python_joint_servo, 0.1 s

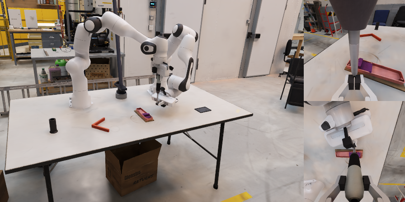R joints 52 13 -2 108 1 60 -41, 454 107 294, 0 0 -100, 100 0 0, 30. L joints -34 31 44 149 116 54 -2, 450 114 96, 34 -91 -24, -94 -35 0, 2. Camera 1811 -701 746, -81 45 -37, 47 88 5
right.servo_j([0.908, 0.223, -0.041, 1.877, 0.010, 1.043, -0.709])
right.gripper.move(0.030)
left.servo_j([-0.587, 0.540, 0.771, 2.592, 2.025, 0.941, -0.042])
left.gripper.move(0.002)

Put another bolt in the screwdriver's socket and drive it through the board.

right.servo_j([0.908, 0.226, -0.040, 1.880, 0.010, 1.037, -0.709])
right.gripper.move(0.020)
left.gripper.move(0.000)
